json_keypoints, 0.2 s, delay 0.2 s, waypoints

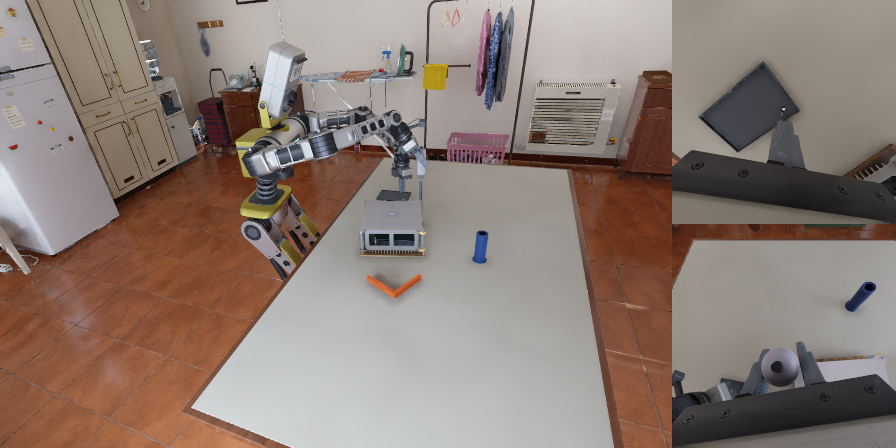R 636 -6 282, 56 15 -81, 26 -97 0, 35. L 522 182 61, -1 0 -100, 58 -82 -1, 0. Base. Camera 768 -1410 873, -29 80 -52, 95 29 -9
{"right": {"points": [568.4, -23.7, 379.5, 629.2, 20.4, 282.0, 643.2, -32.4, 282.1]}, "left": {"points": [522.8, 182.2, 180.9, 527.6, 174.3, 60.8, 516.1, 190.6, 61.0]}, "base": [0.0, 0.0, 0.000]}

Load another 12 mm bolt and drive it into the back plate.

{"right": {"points": [568.9, -22.6, 377.3, 631.6, 11.2, 279.1, 640.2, -22.5, 279.2]}, "left": {"points": [523.9, 181.8, 180.6, 529.3, 173.0, 60.5, 516.6, 190.8, 60.7]}}
